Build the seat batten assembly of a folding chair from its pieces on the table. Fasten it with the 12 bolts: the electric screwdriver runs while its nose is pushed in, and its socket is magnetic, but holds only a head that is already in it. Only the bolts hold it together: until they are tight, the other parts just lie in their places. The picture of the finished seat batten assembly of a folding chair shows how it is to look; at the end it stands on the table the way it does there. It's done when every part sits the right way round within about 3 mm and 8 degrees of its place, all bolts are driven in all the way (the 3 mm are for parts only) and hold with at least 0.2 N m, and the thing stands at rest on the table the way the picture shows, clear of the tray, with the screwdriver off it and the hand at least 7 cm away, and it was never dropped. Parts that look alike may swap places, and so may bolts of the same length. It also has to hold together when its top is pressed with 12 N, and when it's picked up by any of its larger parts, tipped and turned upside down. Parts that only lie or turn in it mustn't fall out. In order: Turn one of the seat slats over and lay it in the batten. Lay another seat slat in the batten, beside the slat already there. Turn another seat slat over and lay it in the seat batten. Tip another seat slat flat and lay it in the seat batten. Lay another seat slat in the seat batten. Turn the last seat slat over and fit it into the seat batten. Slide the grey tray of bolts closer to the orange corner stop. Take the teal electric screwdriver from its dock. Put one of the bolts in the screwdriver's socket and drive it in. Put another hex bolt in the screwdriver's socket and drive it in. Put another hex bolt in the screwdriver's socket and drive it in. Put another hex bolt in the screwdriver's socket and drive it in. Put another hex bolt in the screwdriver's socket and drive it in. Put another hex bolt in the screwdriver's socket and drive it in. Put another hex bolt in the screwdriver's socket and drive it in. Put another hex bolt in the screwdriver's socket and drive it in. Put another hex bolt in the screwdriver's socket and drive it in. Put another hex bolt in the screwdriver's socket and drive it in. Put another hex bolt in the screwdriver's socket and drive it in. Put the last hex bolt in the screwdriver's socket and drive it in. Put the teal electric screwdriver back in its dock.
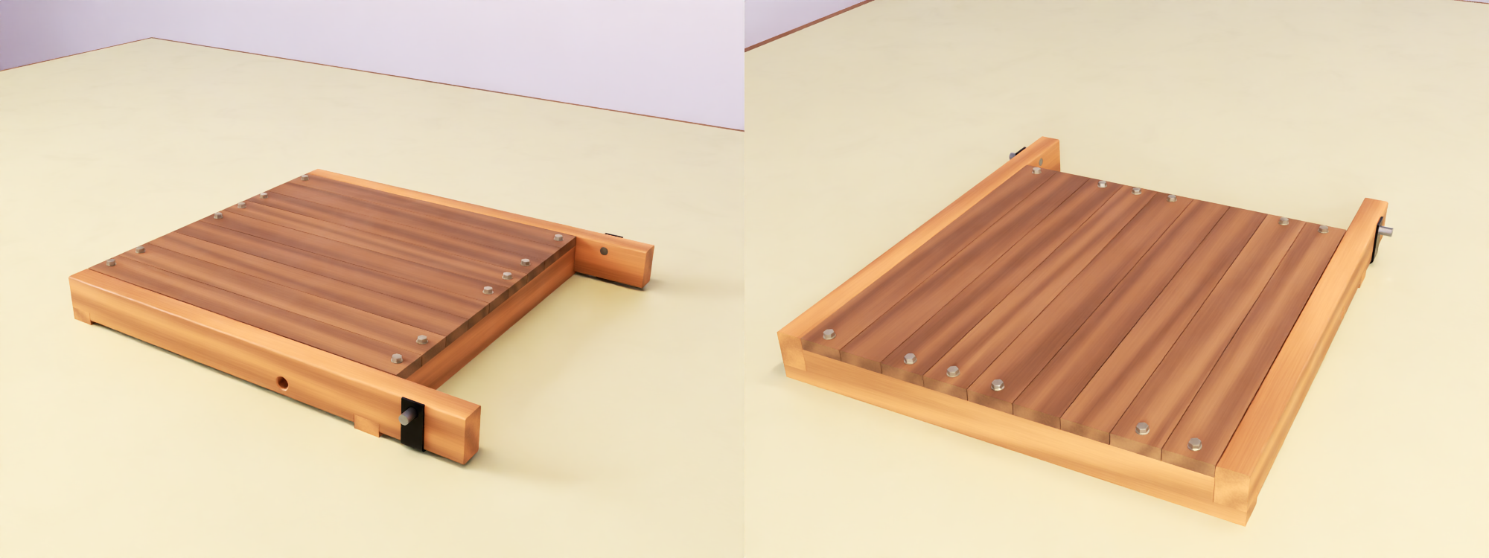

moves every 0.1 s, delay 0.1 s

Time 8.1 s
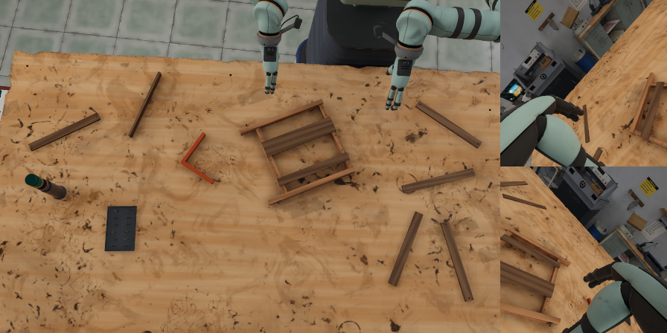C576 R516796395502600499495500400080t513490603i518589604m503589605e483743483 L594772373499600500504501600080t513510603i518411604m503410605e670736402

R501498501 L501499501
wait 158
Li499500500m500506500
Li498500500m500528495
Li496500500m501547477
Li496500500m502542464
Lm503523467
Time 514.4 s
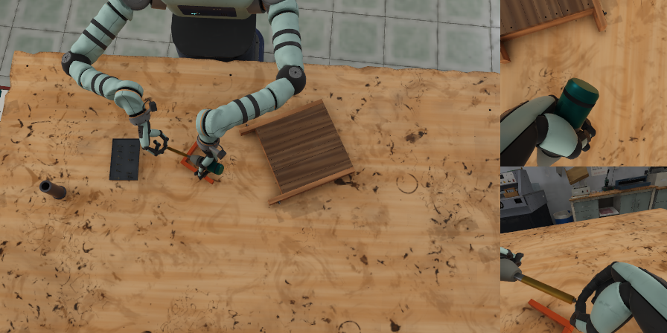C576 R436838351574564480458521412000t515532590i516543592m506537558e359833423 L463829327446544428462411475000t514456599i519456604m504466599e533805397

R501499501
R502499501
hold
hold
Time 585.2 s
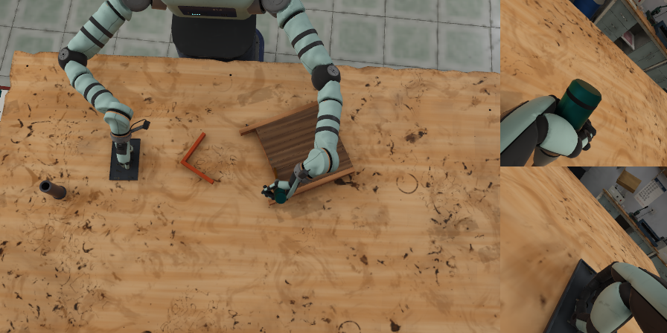C576 R399868349502600499486500401000t515533590i516544591m506537559e354835428 L514831317402519505490430571000t515457599i520455604m505466600e562819406

R500497501 Lm500498502
hold
Lm500501499
Lm500502498
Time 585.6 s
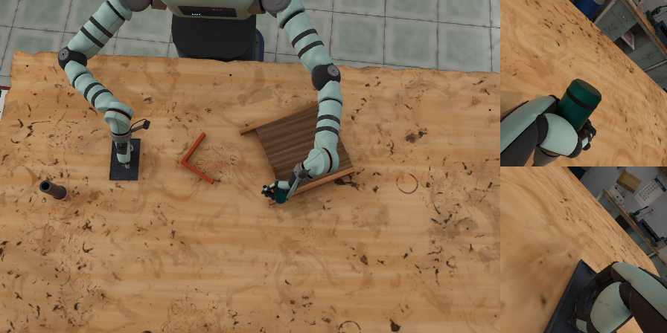C576 R399868349502600500486500401000t514533590i516544592m506537559e354835428 L514831317402519505490430571000t515457599i520455604m505465600e562819406

Lm500501499
Rm500500499 Lm500499501
hold
Ri500498499
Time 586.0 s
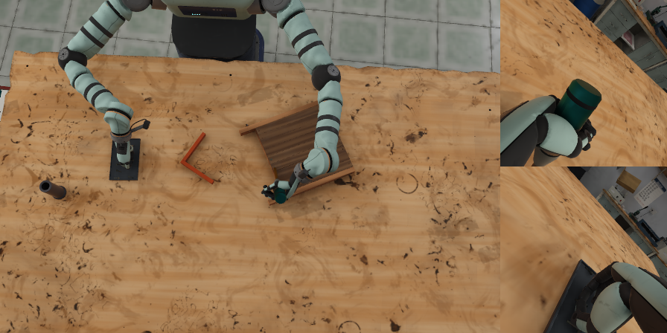C576 R399868349502600499486500401000t514533590i516544592m506537558e354835428 L514831317402519505490430571000t515457599i520455604m505465600e562819406

Lm500501500
Lm500501499
hold
Lm500499501
Lm500498502
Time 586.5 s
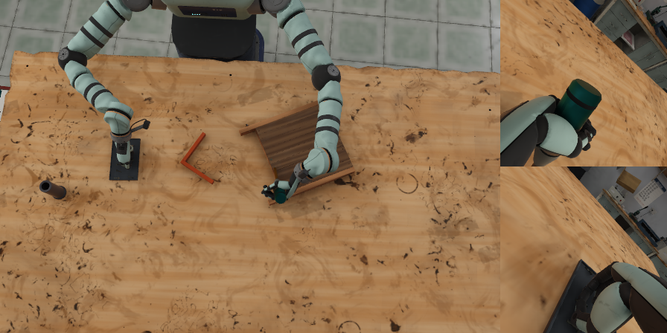C576 R399868349502600499486500401000t514533590i516544592m506537558e354835428 L514831317402519505490430571000t515457599i520455604m505465600e562819406

Lm500499501
Lm500501499
Lm500502499
Lm500501500
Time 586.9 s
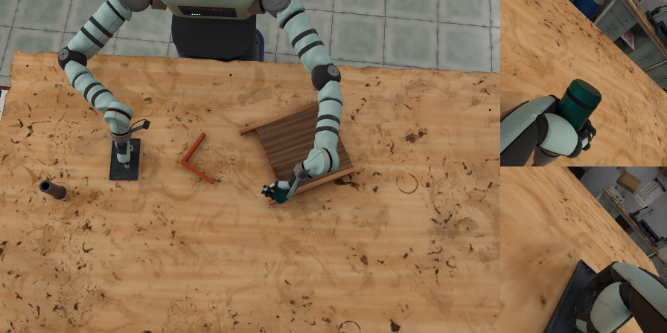C576 R399868349502600499486500401000t514533590i516544592m506537558e354835428 L514831317402519505490430571000t515457600i520455604m505466600e562819406

Lm500498502
hold
Rt501501500 Lm500499501
Lm500501499
Lm500502498
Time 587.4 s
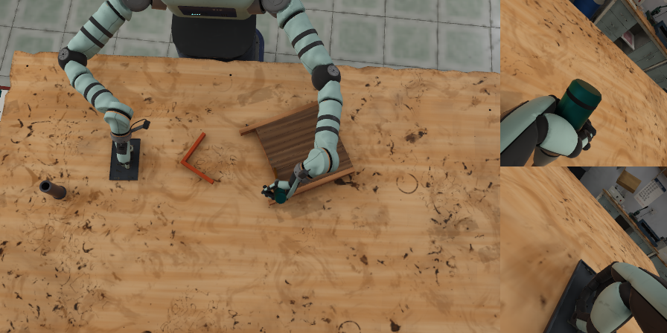C576 R399868349502600499486500401000t515533590i516544592m506537558e354835428 L514831317402519505490430571000t515457599i520455604m505465600e562819406

Lm500501499
hold
hold
Rt500501499 Lm500498502
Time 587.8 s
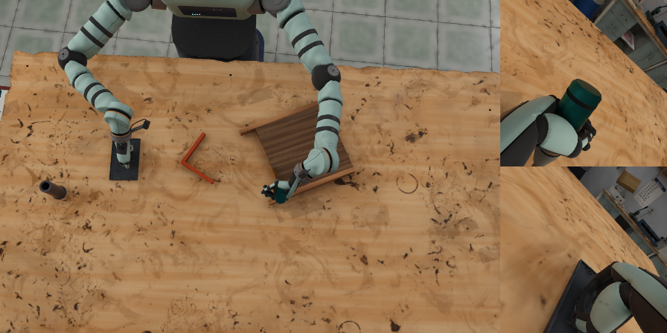C576 R399868349502600499486500401000t515533591i516544592m506537558e354835428 L514831317402519505490430571000t515457600i520455604m505466599e562819406

hold
Lm500499501
Rt500502499 Lm500501499
Lm500502498
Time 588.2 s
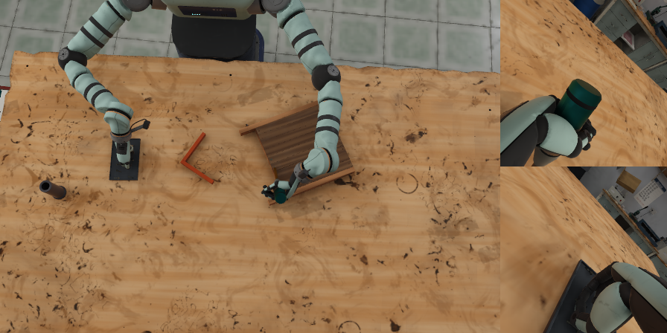C576 R399868349502600499486500401000t515533590i516544592m506537558e354835428 L514831317402519505490430571000t515457599i520455604m504465600e562819406

Lm500501500
hold
Lm500502499
Lm500499500
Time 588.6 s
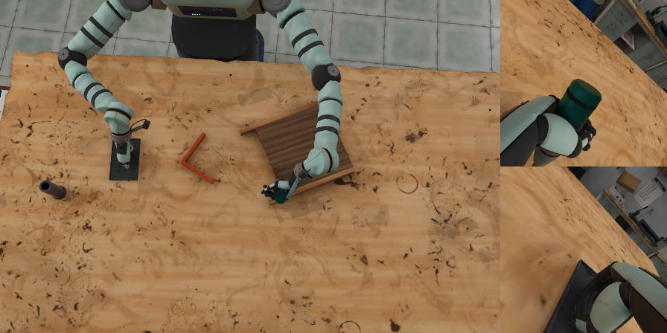C576 R399868349502600499486500401000t515533590i516544592m506537558e354835428 L514831317402519505490430571000t515457599i520455604m505466600e562819406

hold
Lm500501499
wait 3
Lm500500501
hold
Lm500501500
Lm500501499
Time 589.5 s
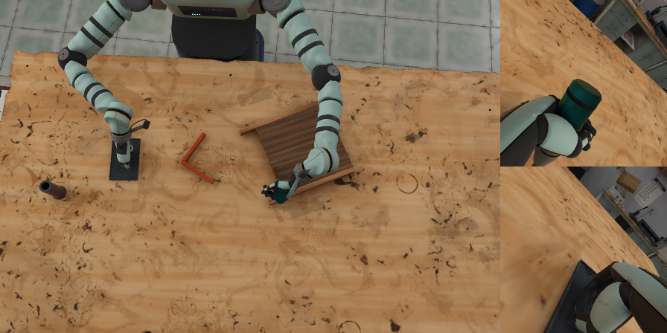C576 R399868349502600499486500401000t515533590i516544592m506537558e354835428 L514831317402519505490430571000t515457599i520455604m504466600e562819406

hold
L500498504498499500500m500499501
L499495509494499500500m500498502
Ri501498498 L499491514489500499500m500499501
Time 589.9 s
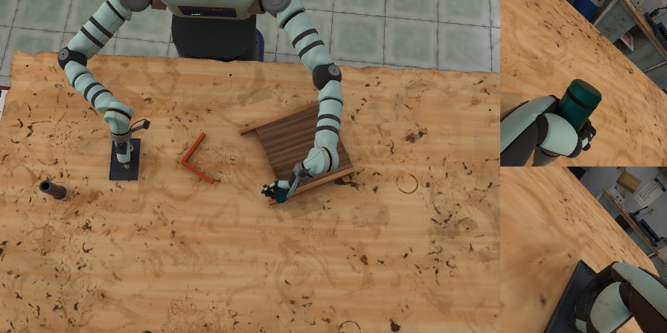C576 R399868349502600500486500401000t515533590i516544592m506537558e354835428 L514830318402519503490434574000t515457599i520455604m504465600e564820407

L500488519486500499500m500501499
Rt500502500 L500488522484500500500m500502498
Ri500498499 L498489522482500500500m500500499
L498491523482500500500
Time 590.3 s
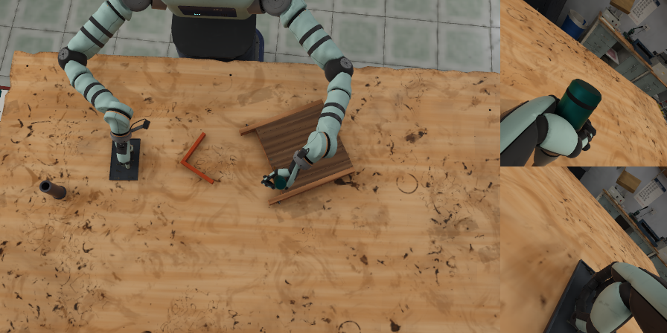C576 R399868349502600499486500401000t515533591i516544592m506537558e354835428 L513825327402521498489457589000t515457599i520455604m504466599e575824416

L499493524483500500500m500502499
L499494525483500500500m500500501
L498496524483501500500
L498498522484501500500t509484490m500501500
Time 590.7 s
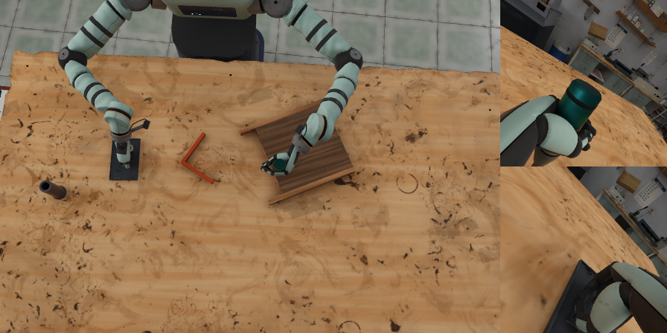C576 R399868349502600499486500401000t515533591i516544592m506537558e354835428 L513823336403522493488478597000t515457599i520455604m504466600e584829426

L498497518487500500500
L498498514492500500500
L499498509495501500500m500499500
L500499505
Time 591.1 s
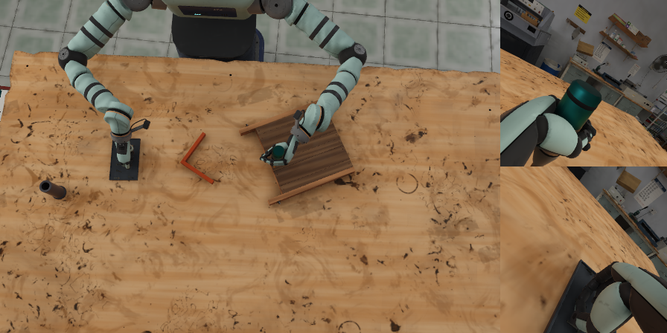C576 R400868349502600499486500401000t515533591i516544592m506537558e354835428 L513823341403520490489493599000t515457599i520455604m504466600e587832431

hold
L499498502500500500500m500501500
hold
hold
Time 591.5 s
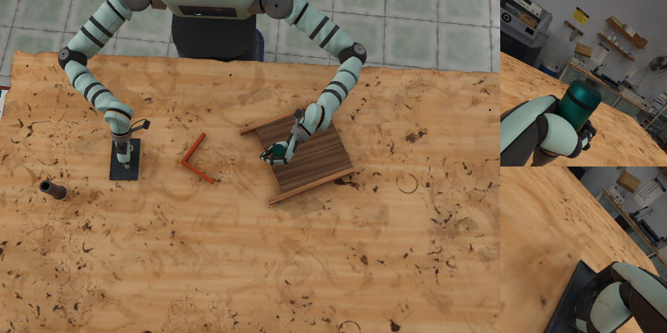C576 R400868349502600499486500401000t515533591i516544592m506537558e354835428 L512823342402520490489493599000t515457599i520455604m504466600e587832432

Lm500499501
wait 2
Lm500501500
Lm500501499
hold
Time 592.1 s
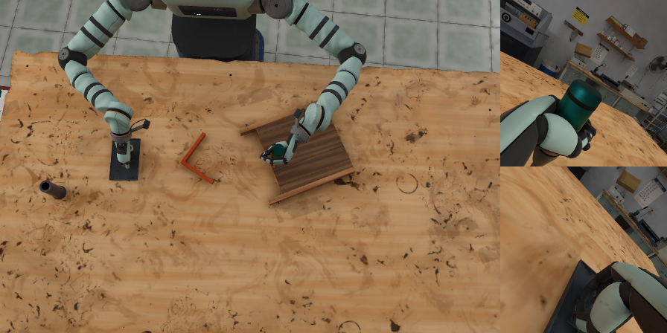C576 R400868349502600499486500401000t515533591i516544592m506537558e354835428 L512823342402520490489493599000t515457599i520455604m505466600e587832432

Lm500499501
Lm500497502
Lm500498502
Lm500501500
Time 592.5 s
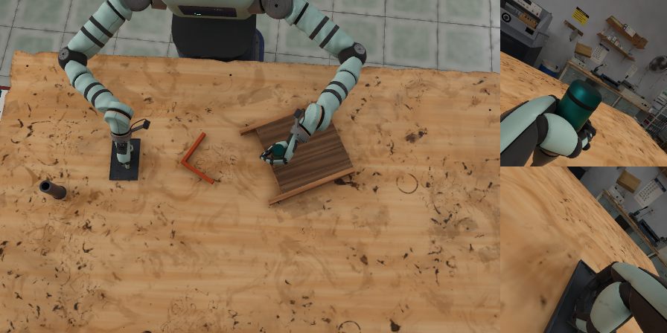C576 R400868349502600499486500401000t515533591i516544592m506537558e354835428 L512823342402520490489493599000t515457599i520455604m504465600e587832432

Lt509485491m500502499
hold
Lm500499501
Lm500497502
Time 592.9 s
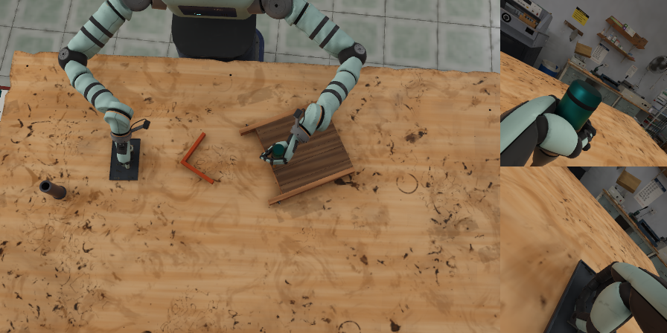C576 R400868349502600499486500401000t515533591i516544592m506537558e354835428 L512823342402520490489493599000t515457599i520455604m505466600e587832432

Lm500498501
Lm500501499
Lm500502499
Lm500501500
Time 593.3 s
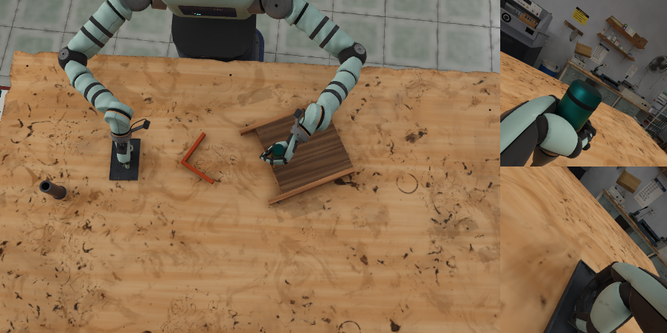C576 R400868349502600499486500401000t515533591i516544592m506537558e354835428 L512823342402520490489493599000t515457599i520455604m505466599e587832432

Lm500498502
hold
Lm500499501
Lm500501499
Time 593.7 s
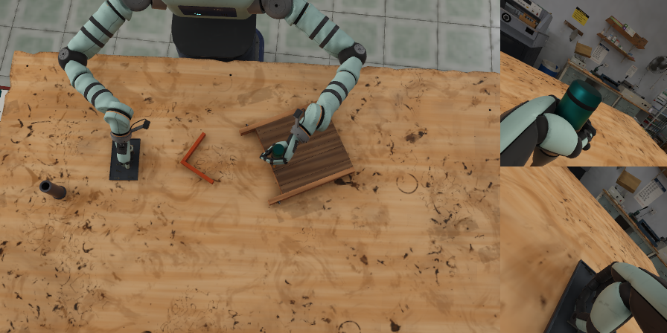C576 R400868349502600499486500401000t515533591i516544592m506537558e354835428 L512823342402520490489493599000t515457599i520455604m504465600e587832432

hold
hold
Lm500498502
hold
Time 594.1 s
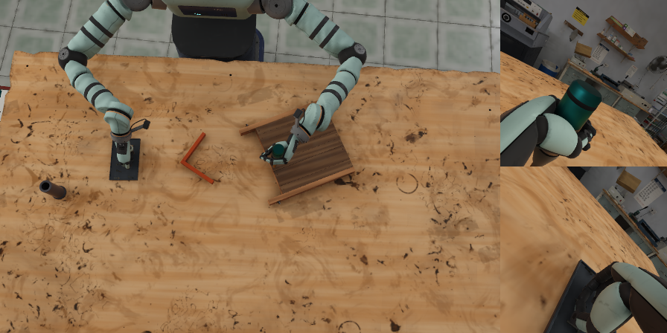C576 R400868349502600499486500401000t515533591i516544592m506537558e354835428 L512823342402520490489493599000t515457599i520455604m505466600e587832432

Lm500499501
Lm500501499
Lm500502498
Lm500501500
Lm500501500
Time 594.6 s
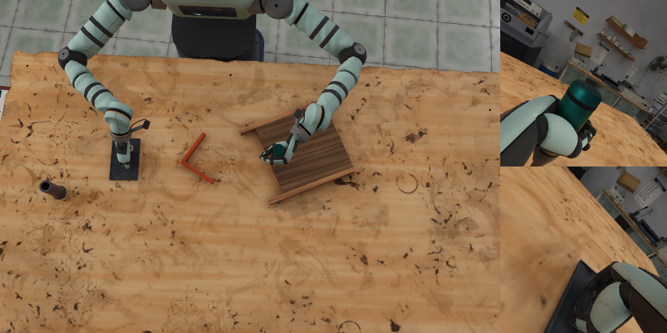C576 R400868349502600499486500401000t515533591i516544592m506537558e354835428 L512823342402520490489493599000t515457599i520456604m504466599e587832432

Lm500502499
Lm500499500
hold
Lm500501499
hold
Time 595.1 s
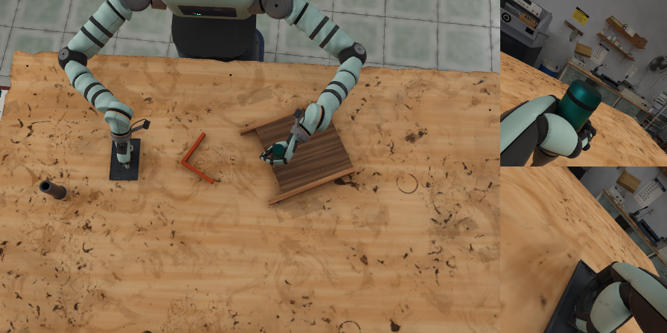C576 R400868349502600499486500401000t515533591i516544592m506537558e354835428 L512823342402520490489493599000t515457599i520455604m504466599e587832432

Lm500501500
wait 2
Lm500499501
hold
R500497501 L500499501
R500495502 L500501502m500501499
R499493502500498500500 L500503502
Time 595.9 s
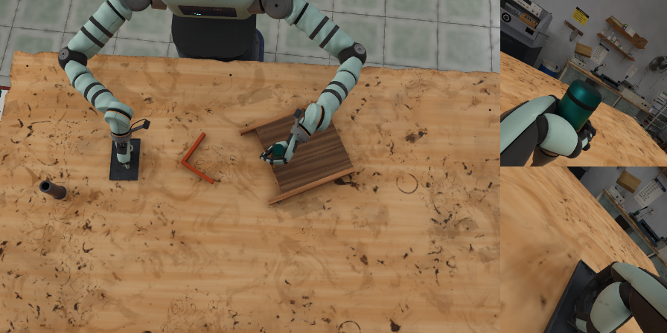C576 R400867349502600499486500401000t515533591i516544592m506537558e354835428 L513823342402520490489493599000t515457599i520455604m504465600e587833432

R499492501500495500500 L500504501
R498494501500491500500 L500505500m500498502
R497497502500485500500
R496498502500482500500t500502499 Lm500499501
